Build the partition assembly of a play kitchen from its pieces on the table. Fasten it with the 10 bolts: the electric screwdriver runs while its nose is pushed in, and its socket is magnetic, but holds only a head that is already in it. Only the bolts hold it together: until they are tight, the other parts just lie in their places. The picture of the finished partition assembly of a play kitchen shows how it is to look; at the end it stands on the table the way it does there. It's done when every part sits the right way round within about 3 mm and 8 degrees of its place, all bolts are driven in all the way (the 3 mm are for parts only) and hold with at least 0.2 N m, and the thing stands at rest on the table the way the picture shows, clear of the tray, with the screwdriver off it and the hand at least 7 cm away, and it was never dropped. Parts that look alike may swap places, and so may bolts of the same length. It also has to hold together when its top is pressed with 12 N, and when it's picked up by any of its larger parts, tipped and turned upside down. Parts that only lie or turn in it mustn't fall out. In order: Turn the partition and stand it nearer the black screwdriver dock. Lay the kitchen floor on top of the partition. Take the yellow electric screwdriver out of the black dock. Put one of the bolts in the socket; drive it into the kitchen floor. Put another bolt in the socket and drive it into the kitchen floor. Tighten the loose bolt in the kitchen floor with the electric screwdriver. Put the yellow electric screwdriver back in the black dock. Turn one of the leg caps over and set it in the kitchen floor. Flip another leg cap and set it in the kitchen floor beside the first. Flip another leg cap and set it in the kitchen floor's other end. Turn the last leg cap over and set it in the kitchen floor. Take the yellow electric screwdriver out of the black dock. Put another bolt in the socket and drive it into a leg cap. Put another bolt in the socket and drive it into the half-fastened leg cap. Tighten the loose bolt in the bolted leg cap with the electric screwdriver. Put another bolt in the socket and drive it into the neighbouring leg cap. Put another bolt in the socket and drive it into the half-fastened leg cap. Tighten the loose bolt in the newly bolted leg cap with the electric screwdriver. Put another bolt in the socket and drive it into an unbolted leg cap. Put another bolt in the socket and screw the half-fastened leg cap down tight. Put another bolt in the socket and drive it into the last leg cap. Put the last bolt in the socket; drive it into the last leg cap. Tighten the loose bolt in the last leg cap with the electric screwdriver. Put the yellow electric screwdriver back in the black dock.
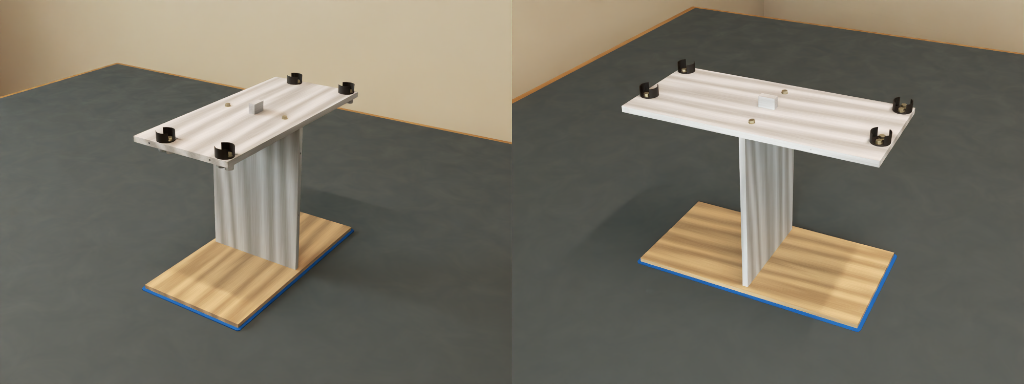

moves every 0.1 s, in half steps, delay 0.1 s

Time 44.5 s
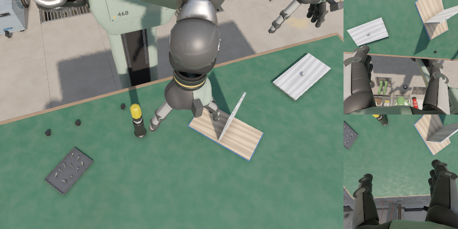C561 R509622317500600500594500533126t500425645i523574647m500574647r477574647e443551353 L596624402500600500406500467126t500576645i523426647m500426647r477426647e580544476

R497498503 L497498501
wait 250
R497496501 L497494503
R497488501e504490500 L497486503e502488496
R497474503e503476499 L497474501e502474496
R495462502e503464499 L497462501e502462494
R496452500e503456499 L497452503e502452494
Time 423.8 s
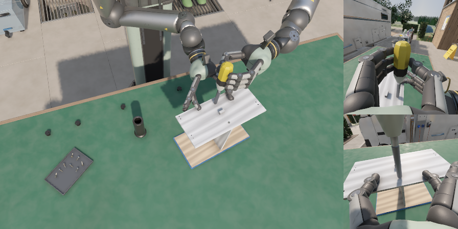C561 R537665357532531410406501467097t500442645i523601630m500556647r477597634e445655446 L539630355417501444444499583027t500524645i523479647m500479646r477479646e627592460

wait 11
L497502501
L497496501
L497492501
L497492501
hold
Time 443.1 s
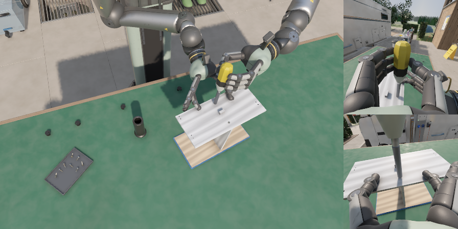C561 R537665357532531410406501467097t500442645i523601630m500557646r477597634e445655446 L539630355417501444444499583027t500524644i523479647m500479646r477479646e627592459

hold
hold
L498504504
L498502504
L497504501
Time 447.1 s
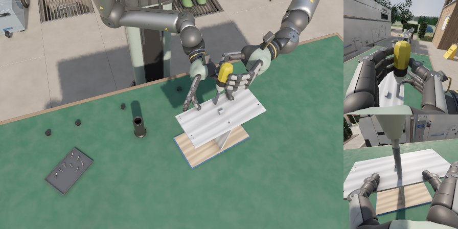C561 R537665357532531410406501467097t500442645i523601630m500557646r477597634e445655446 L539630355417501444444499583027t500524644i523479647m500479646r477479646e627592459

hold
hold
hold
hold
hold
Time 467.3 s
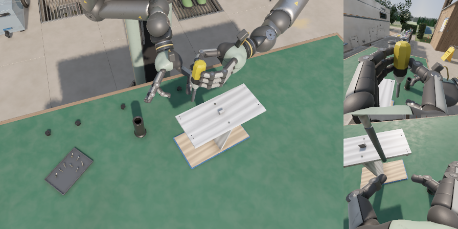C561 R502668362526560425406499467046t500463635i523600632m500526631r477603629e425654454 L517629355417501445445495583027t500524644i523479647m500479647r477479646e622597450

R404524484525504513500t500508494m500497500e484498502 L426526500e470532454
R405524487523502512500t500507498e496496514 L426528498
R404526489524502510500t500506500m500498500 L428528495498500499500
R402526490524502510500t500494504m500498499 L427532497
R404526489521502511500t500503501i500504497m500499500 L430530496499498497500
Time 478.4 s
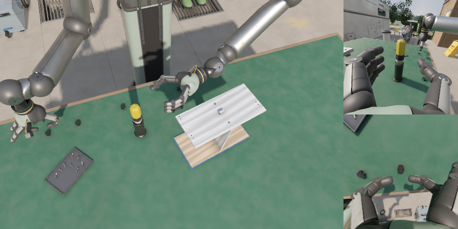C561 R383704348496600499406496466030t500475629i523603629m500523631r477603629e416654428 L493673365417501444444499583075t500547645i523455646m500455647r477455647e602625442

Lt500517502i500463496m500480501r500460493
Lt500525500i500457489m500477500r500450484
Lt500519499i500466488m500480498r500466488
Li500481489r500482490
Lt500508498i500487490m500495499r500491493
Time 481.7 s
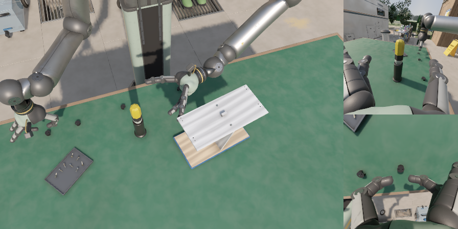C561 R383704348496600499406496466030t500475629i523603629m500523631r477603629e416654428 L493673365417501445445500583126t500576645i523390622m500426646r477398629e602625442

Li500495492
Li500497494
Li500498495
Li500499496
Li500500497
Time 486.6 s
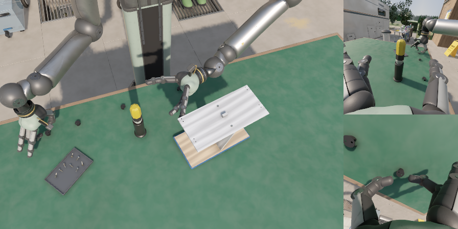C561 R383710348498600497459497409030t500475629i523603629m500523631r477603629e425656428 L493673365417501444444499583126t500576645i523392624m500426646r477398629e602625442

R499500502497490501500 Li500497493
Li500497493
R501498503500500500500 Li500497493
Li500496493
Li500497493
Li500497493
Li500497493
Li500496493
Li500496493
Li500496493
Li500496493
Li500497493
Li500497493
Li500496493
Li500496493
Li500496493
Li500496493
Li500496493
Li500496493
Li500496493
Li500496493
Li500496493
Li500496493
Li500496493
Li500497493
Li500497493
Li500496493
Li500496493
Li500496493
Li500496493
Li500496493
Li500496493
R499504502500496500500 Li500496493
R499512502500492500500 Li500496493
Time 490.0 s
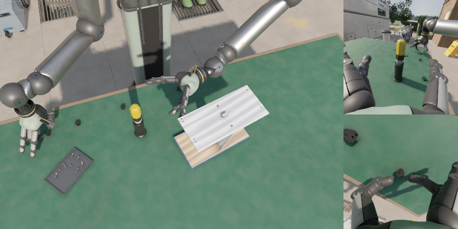C561 R383710348498600496465496406030t500475629i523603629m500523631r477603629e427656428 L493673365417501444444499583126t500576645i523392624m500426646r477398629e602625442

R500518500500490500500 Li500496493
R502522501500492500500 Li500497493
R501518503500494500500 Li500497493
R499510502 Li500497493
R499504502 Li500497493
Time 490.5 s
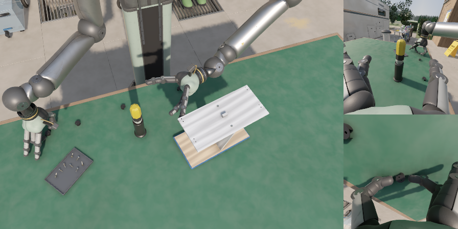C561 R383715348499600496472496404030t500475629i523603629m500523631r477603629e428656427 L493673365417501444444499583126t500576645i523392624m500426646r477398629e602625442

Li500496493
Li500497493
Li500497493
R499498502 Li500497493
Li500496493
Li500496493
Li500497493
R499500502 Li500497493
R501502503 Li500497493
R502504501 Li500497493
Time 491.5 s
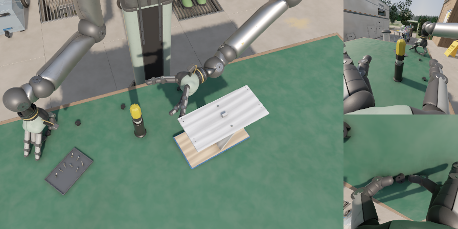C561 R382716348499600496472496404030t500475629i523603629m500523631r477603629e429656427 L493673365417501444444499583126t500576645i523392624m500426646r477398629e602625442

R502504501t500502500m500497500 Li500497493
Rt500504501m500495500 Li500497493
Rm500495500 Li500496493
Rm500495500 Li500496493
Rt500503501m500495500 Li500496493
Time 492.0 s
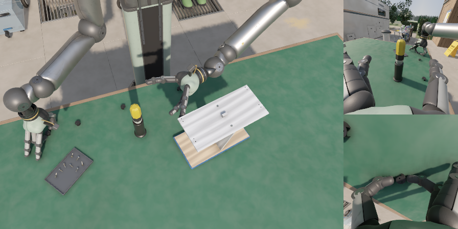C561 R383716348499600496472496404023t500478629i523603629m500518631r477603629e428656427 L493673365417501444444499583126t500576645i523392624m500426646r477398629e602625442

Rt500503501 Li500496493
Rt500504500 Li500496493
Rt500504500 Li500496493
Rt500499500 Li500496493
Rt500501499i500498501m500496498r500499501 Li500496493
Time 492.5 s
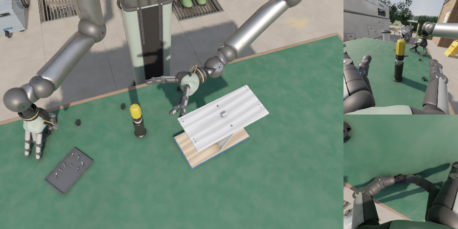C561 R383716348499600496472496404018t500479629i523603629m500515631r477603629e428656427 L493673365417501444444499583126t500576645i523392624m500426646r477398629e602625442

Rt500502499i500494505m500494497r500495504 Li500496493
Ri500494505r500493506 Li500497493
Rt500503500i500494505m500495498r500493506 Li500497493
Ri500494505r500494505 Li500496493
Ri500493505r500494504 Li500496493
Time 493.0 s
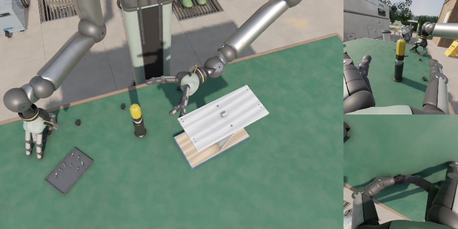C561 R383716348499600496472496404016t500479628i523596634m500513630r477596635e429656427 L493673365417501444444499583126t500576645i523392624m500426646r477398629e602625442

R499502502t500504499 Li500496493
Ri500493505 Li500496493
R501500503i500493504m500495498r500493504 Li500496493
R500490504 Li500496493
R502478505t500504499i500493504r500493504 Li500496493
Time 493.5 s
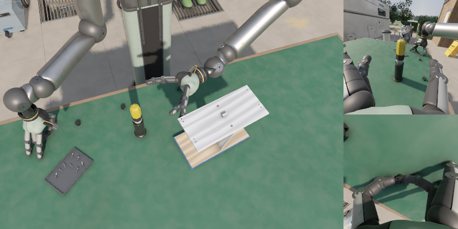C561 R383715348499600495472495404015t500480628i523590638m500513630r477590638e429656427 L493673365417501444444499583126t500576645i523392624m500426646r477398629e602625442

R500472504i500493504r500493504 Li500497493
R499472502r500494503 Li500497493
R499484502i500495503r500495503 Li500497493
Li500497493
R502498501 Li500497494
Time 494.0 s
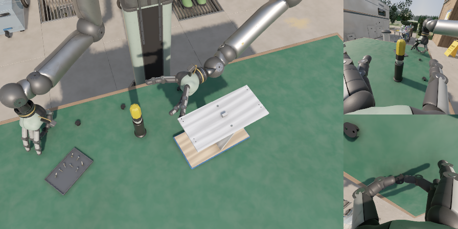C561 R383711348499600496472496404015t500480629i523583643m500513631r477583642e427656428 L493673365417501444444499583126t500576645i523392624m500426646r477398629e602625442

Li500497494
Li500497494
Li500497494
Li500497493
Li500497493
Li500497493
Li500497493
Li500497493
Li500497493
Li500497493
R499498502 Li500497493
Li500497493
Li500497493
Li500497493
Li500497493
Li500497493
Li500497493
Li500497493
Li500497493
Li500497493
Li500497493
Li500497493
Li500497493
Li500497493
Li500497493
Li500497493
Li500497493
Li500497493
Li500497493
Li500497493
Li500497493
Li500497493
Li500497493
Li500497493
Li500497493
Li500497493
Li500497493
Li500497493
Li500497493
Li500497493
Li500497493
Li500497493
Li500497493
Li500497493
Li500497493
Li500497493
Li500497493
Li500497493
Rm500494497 Li500497493
Li500497493
Li500497493
Li500497493
Li500497493
Li500497493
Li500497493
Li500497493
Li500496493
Li500496493
Li500497493
Li500497493
Li500497493
Li500497493
Li500497493
Li500497493
Li500497493
Li500497493
Li500497493
Li500497493
Li500497493
Li500497493
Li500497493
Li500497493
Li500497493
Li500497493
Li500497493
Li500497493
Li500497493
Li500497493
R504498502 L503498503i500498498
R515494500497500503500 L508498508t500499500i500499498m500501500e503494497
R532490497489502504500 L515498511i500500499
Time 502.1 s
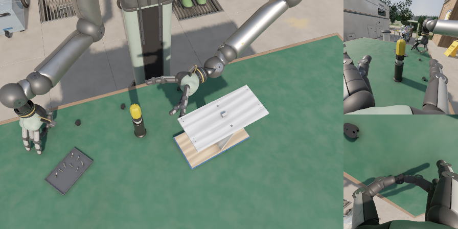C561 R383710348499600496472496404015t500480629i523582643m500513631r477582643e427656428 L493673365417501444444499583126t500576645i523392624m500426646r477398629e602625443

R553486495482502507500 L525496518i500502501
R557484494481502509500 L528496521i500501500
R536490498487502505500 L518498514i500496496
Re513500510 L504498506
hold
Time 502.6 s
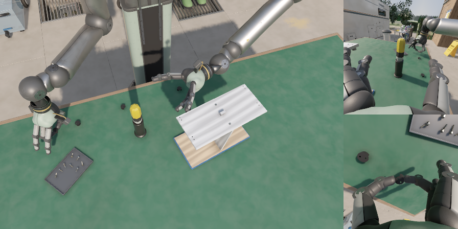C561 R394708346493598483471482406015t500480629i523582643m500513631r477582643e434656437 L499673369417501444444499583126t500575645i523399630m500427647r477398629e606623445

Li500494495
hold
hold
Re503500493
Re502500490 Li500499499
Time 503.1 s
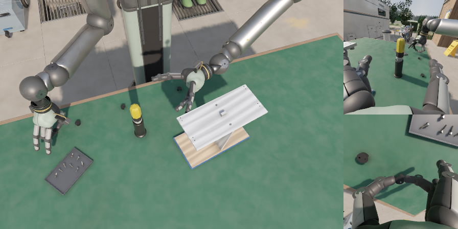C561 R394708346493598483471482406015t500480629i523582643m500513631r477582643e434656437 L498673369417501444444499583126t500575645i523395627m500427647r477398629e606623445

Re500500485
Re498500480
Re496500474 Li500499500
R502498501e493500471 L501498503t500499500i500502503m500501500
R531490498488502501500e494500504 L514492513497502501500t500496500m500505500
R576480496473502501500e481498564 L531486524494504499500t500492500m500508500
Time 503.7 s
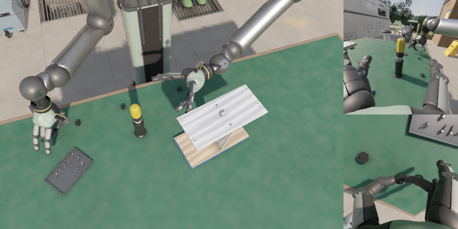C561 R393708346493598483471482406015t500480629i523582643m500513631r477582643e434656436 L499673369417501444444499583126t500574645i523395627m500427647r477398629e606623445

R598472501464500497500e465490600 L537474531487512494500t500490500m500510500e530464511
R604464506457498488500 L533458534481520494500t500490500m500510500
R630466517451494472500e494472600 L526450526474526491500t500491500m500511500
R660464533449488456500e525478603 L522444519468532488500m500511500
R660448537455486448500e528480580 L525434513466534487500t500494499m500511500
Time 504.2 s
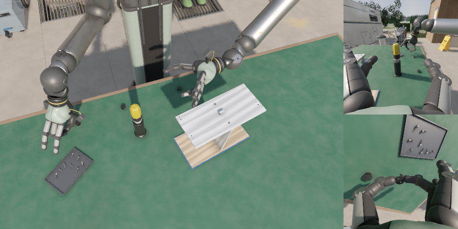C561 R408701342489591461470459414015t500480629i523582643m500513631r477582643e431655452 L507665376410498456456514589103t500562646i523399631m500441647r477398629e614613448

R629444535466484448500e507486549 L526434509466534487500t500494499m500511499
R594446524478484451500 L520442504470532489500t500493499m500512495
R577444518487482451500e470502493 L506452501476526490500t500492500m500512491
R573438519494480449500t500503499e425498491 L488464497482518492500t500491500m500511487
R570436524500478450500i500501500e386490492 L473478497489512495500t500491498m500510488
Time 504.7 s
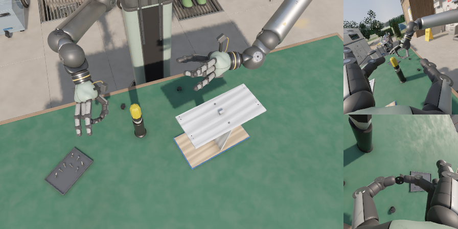C561 R442685349533572438461451422015t500480629i523582643m500513631r477582643e432652464 L513649379401500483485543589076t500553645i523399631m500460642r477398629e620597442

R568432530505476450500r500501500e369482486 L466490498t500491494m500510492
R565430531511476450500i500501499e371476474 L465496500t500491492m500504497
R565428531515474450500m500495498r500501499e380470461 L472498499t500491489m500503499
R566430533520472450500i500501499e393468451 L481500498t500490488m500502500
R565434537526472450500r500501499e426478446 L489500500t500490491
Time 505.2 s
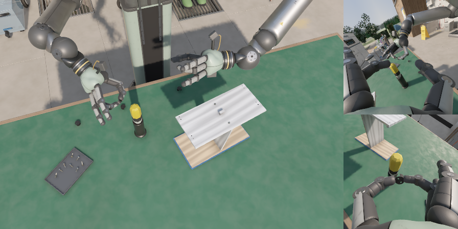C561 R461667356572551453460475412014t500480629i523582643m500512630r477583643e400646460 L505646378401501488490548587050t500539638i523399631m500472631r477398629e617596436

R563438541532472451500t500502499i500502499m500496498r500502499e448484444 Lt500492496
R561444544536470452500i500502499r500503499e458486442 Lt500499504i500500499m500509497r500502502
R560454548542470455500i500503499e468490443 Lt500494502i500502502m500518492r500505504
R556466546544472460500i500503499r500502499 Lt500499500i500497497m500499500r500499500
R554476546541474466500i500502499e511512459 Lt500498497i500496496
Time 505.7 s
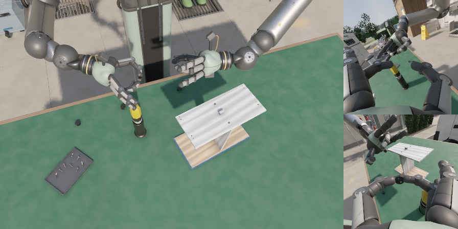C561 R479651367597522488483518403015t500480629i523585642m500513631r477586641e385642446 L503646378401501488490548587032t500530632i523401633m500480628r477399630e617596436

R554482537534480473500i500501499r500502499e509508465 Li500496496
R553488528525486483500i500502499 Li500496496
R550494520513492490500i500501499 Li500498498
R545498511504496495500
R533498505i500501499r500500499
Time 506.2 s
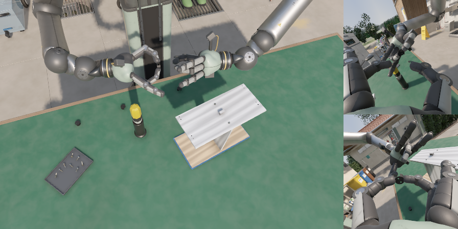C561 R495647376600501508507546412015t500480629i523588640m500513631r477588640e392646437 L503646378401501488490548587036t500528629i523401633m500474630r477397629e617596436

R521498503i500501500
R510498502 Li500498498
R504498502
Ri500502498r500501500
Ri500504497 Li500497498
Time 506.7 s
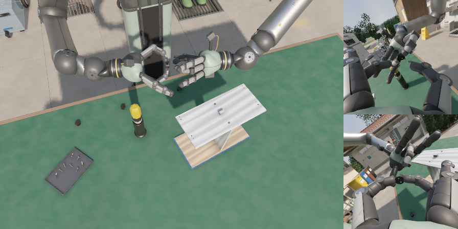C561 R499647377600500508507546412015t500480629i523589640m500513631r477588639e393647437 L504646378401501488490548587037t500528629i523403634m500474630r477397629e617596436

Ri500503498
Ri500499500 Li500496497
Ri500499501 Li500495496
hold
Ri500499501
